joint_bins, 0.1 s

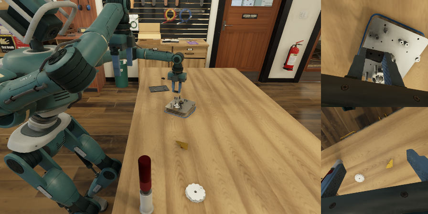R joints 111 4 -66 86 -69 115 -89, 350 36 388, 0 0 -100, 0 100 0, 110. L joints 83 64 -85 72 87 -88 -93, 501 484 108, 0 1 -100, 99 -17 0, 30. Torso joints 328. Base. Camera 622 -592 605, -18 85 -50, 98 21 1

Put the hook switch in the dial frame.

128 128 128 128 128 128 128 255 125 128 128 126 127 131 119 0 128 128 128 128
